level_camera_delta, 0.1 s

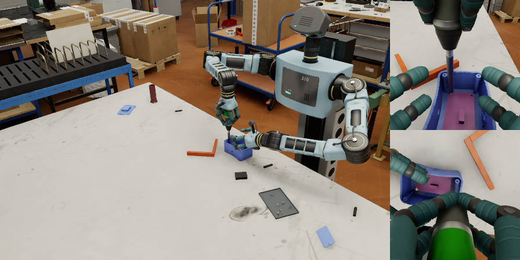R 107 772 1361, 1 100 1, -74 0 67, 0, tips 21 -3 125, 19 8 128, -19 8 128, -19 -13 130. L 144 836 1332, -65 29 70, 73 0 68, 54, tips 19 35 118, 19 -35 118, -19 -35 118, -19 35 118. Base. Camera 929, -3 51 86, 100 6 0

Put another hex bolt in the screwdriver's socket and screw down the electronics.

R498500499500500500500t497511493i500472481m500473481r500534478 L500500500500500500501t500500499i500500500m500500500r500500500 B500500500
